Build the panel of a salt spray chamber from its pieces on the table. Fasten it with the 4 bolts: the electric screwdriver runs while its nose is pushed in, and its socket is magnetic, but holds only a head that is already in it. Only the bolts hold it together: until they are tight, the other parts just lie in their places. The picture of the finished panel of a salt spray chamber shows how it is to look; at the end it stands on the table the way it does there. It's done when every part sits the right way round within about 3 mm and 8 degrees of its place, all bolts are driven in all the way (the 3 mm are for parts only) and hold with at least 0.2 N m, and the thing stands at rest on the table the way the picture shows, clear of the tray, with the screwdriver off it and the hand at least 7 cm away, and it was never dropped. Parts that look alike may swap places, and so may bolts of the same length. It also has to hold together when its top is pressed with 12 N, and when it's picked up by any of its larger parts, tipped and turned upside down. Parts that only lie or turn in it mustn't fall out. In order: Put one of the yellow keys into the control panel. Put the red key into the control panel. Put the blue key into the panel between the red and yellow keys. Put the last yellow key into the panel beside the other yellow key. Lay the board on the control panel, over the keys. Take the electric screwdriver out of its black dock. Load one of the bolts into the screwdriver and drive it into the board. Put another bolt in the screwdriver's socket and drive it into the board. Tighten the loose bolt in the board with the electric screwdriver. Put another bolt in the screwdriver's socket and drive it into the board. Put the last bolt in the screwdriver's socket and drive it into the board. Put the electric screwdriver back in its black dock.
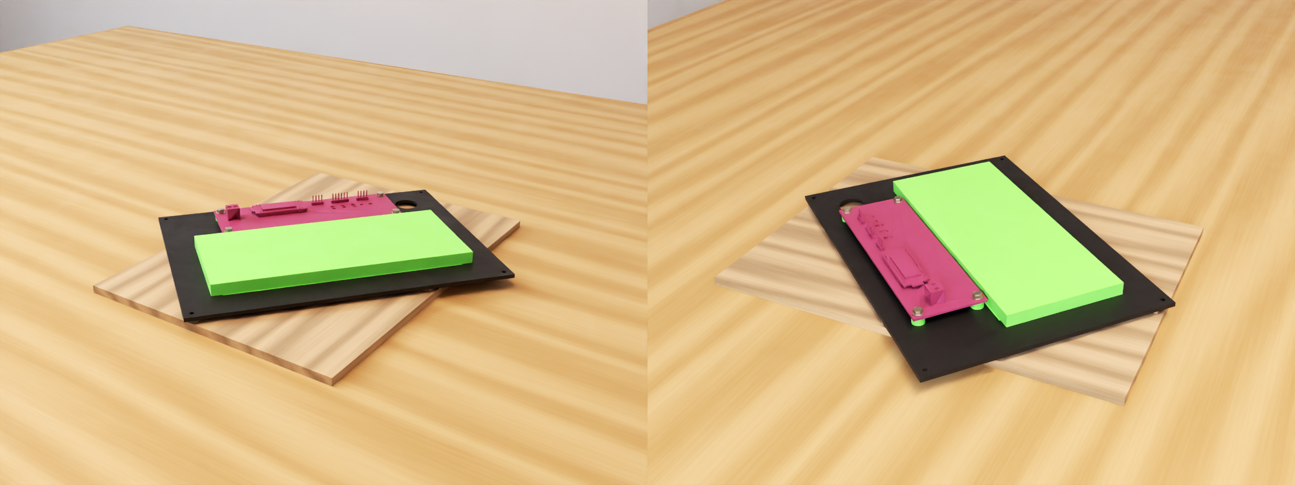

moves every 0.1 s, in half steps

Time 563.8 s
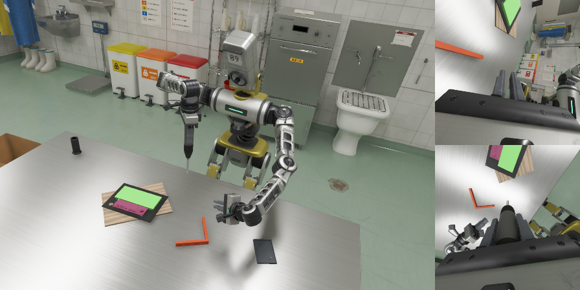C533 R489661504500600500471500596038e459626566 L523718475445549568489415552011e590681498

L554520460522452420500
L552518459520446420500
L551518461518442424500
L554518460516438428500
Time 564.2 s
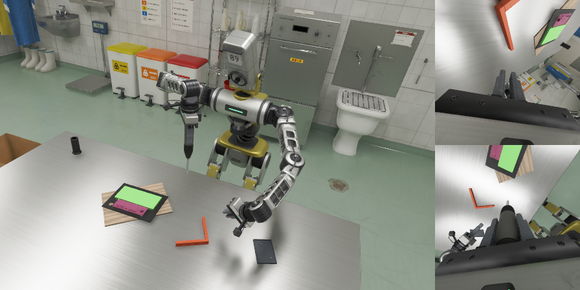C533 R489661504500600500471500596038e459626566 L534723467454569556428434523011e596676497

L556520461513434430503e528466494
L556522461512430432500
L558522460507424437496
L558522460505422440500
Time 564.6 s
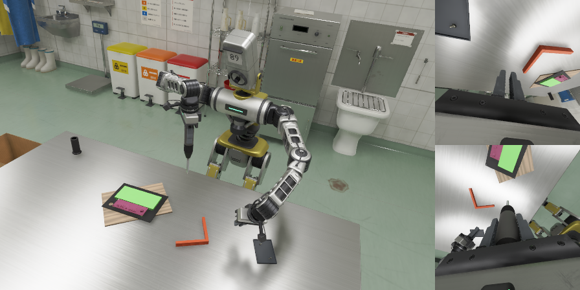C533 R489661504500600500471500596038e458625566 L546727458467586540407476473010e602670496

L559522458501420445500
L558524455498416450500
L561524454494414454500
L564526454492412458500
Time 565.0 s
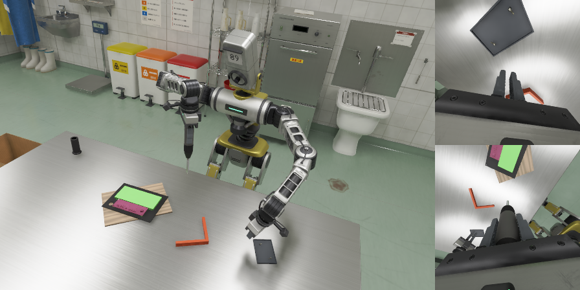C533 R489661504500600500471500596038e458625566 L559732448481596521437505423010e607666496

L564530452488412462500
L561536454487416469500
L554536460486426475500
L545532469487442482500
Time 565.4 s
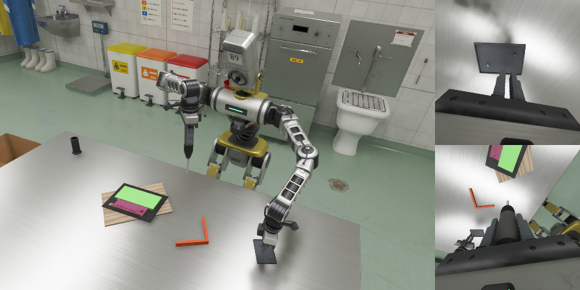C533 R489661504500600500471500596038e458625566 L571740439495600504491504401010e610666496

L531526478490460488500
L520518488494478495500
L507508495
L503500499500498500500
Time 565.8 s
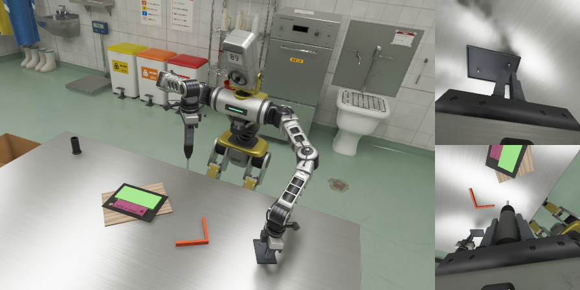C533 R489661504500600500471500596038e458625566 L575743437498600500505500400010e610667497

hold
hold
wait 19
L502504501
L503506499
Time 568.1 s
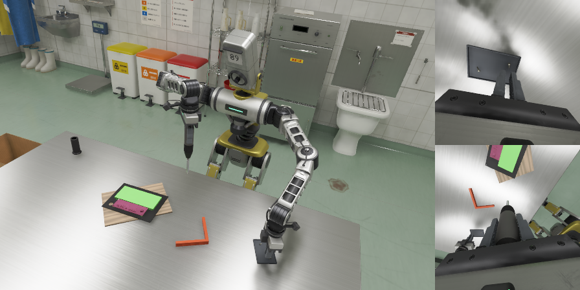C533 R489661504500600500471500596038e458625566 L575743437498600500505500400010e610667497

L503508499
L500508500
L502510501
L502512501
